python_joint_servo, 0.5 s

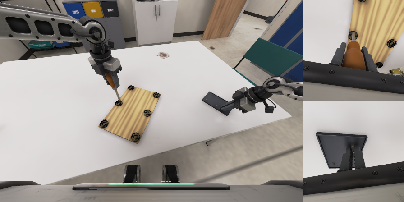R joints 74 78 -99 92 -74 53 120, 419 -392 18, 17 33 -93, -90 43 -1, 7. L joints 111 37 -118 96 -74 74 29, 467 177 149, -1 0 -100, -39 -92 0, 37. Torso joints 361. Base. Head 0 52. Camera 115 0 467, 62 0 -79, 0 -100 0
right.servo_j([1.299, 1.368, -1.726, 1.610, -1.290, 0.925, 2.098])
right.gripper.move(0.007)
left.servo_j([1.936, 0.644, -2.065, 1.676, -1.290, 1.292, 0.514])
left.gripper.move(0.037)
torso.move(0.361)
base.move(0.000, 0.000, 0.000)
head.move(-0.002, 0.908)

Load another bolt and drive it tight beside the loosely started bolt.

right.servo_j([1.298, 1.367, -1.727, 1.609, -1.290, 0.924, 2.097])
right.gripper.move(0.009)
left.servo_j([1.934, 0.643, -2.065, 1.677, -1.292, 1.290, 0.516])
left.gripper.move(0.027)
head.move(0.000, 0.906)
